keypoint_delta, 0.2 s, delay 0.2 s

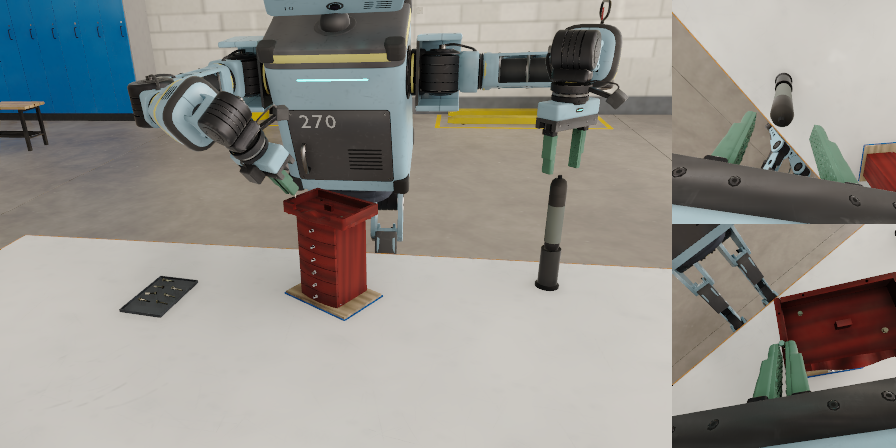R -106 346 1025, 43 77 47, 74 -1 -67, 6. L 418 313 1007, 0 100 0, -88 0 -48, 62. Base. Camera 575, -1 38 92, 100 4 0

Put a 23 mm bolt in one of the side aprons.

R501503501505499497497499505 L500500500 B500500500
